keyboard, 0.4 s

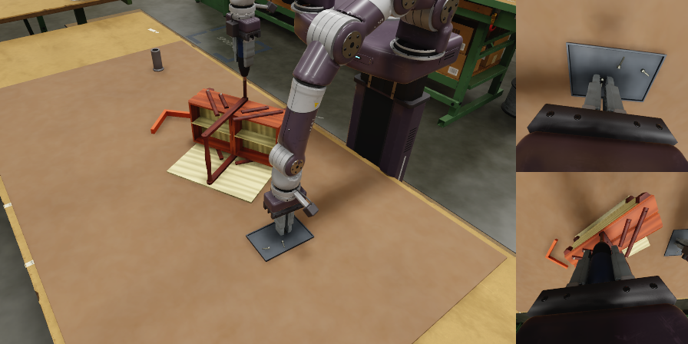R -41 500 1097, 0 100 0, 62 0 -78, 34. L 64 784 713, 0 100 0, -89 0 -46, 11. Base. Camera 802, 0 64 77, 100 0 0

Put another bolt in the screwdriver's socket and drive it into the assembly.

R> x34 L> a2 r25 w6 z3
